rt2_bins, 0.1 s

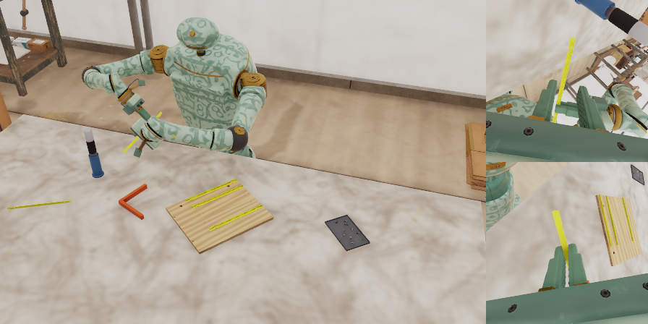R 417 -62 186, -18 68 -71, 33 72 61, 6. L 551 7 211, -32 -72 -62, 18 -69 70, 30. Base. Camera 1582 1124 1240, -66 -43 -61, -54 84 0

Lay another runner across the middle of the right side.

0 128 128 128 128 128 128 247 127 127 127 128 128 128 186 128 128 128
